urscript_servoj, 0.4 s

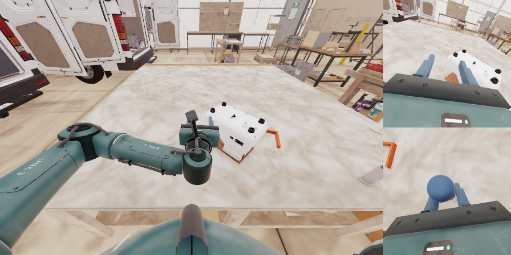R joints 30 81 -34 35 121 -60 -62, 400 -772 132, 62 0 -79, 1 -100 0, 36. L joints 75 13 -94 120 -9 -102 -89, 480 -30 278, 99 -9 -13, -9 -100 0, 60. Torso joints 371. Base. Head 0 40. Camera 114 0 549, 77 0 -64, 0 -100 0
servoj([0.5264, 1.4056, -0.5880, 0.6089, 2.1165, -1.0400, -1.0863]) # right
rq_move(172) # right
servoj([1.3062, 0.2296, -1.6396, 2.0948, -0.1612, -1.7834, -1.5591]) # left
rq_move(117) # left
set_torso([0.371])
set_base([0.000, 0.000, 0.0000])
set_head([0.0010, 0.6980])

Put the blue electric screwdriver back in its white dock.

servoj([0.5239, 1.4066, -0.5885, 0.6150, 2.1171, -1.0364, -1.0818]) # right
rq_move(102) # right
set_base([0.000, 0.000, -0.0001])
